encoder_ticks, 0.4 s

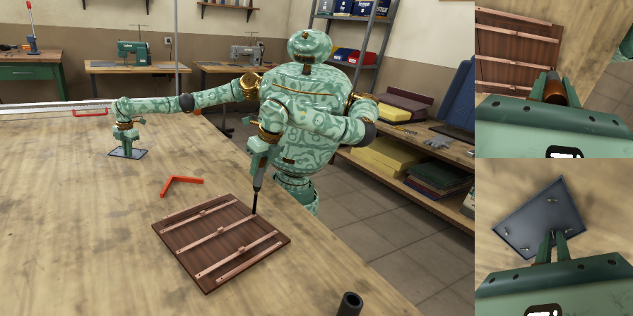R joints 60 59 -24 52 97 -117 19, 512 -634 16, 0 0 -100, 3 100 0, 11. L joints 103 9 -72 64 134 -124 -17, 597 17 183, -9 -18 -98, -90 44 0, 30. Torso joints 198. Base. Camera 1309 275 598, -81 -38 -45, -46 89 8
2735,2724,1771,2638,3152,719,2264,11,3226,2149,1230,2773,3575,637,1852,30,198,0,0,2048

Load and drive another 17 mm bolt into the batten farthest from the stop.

2738,2721,1770,2633,3149,720,2262,11,3223,2147,1235,2755,3575,635,1837,0,198,0,0,2048
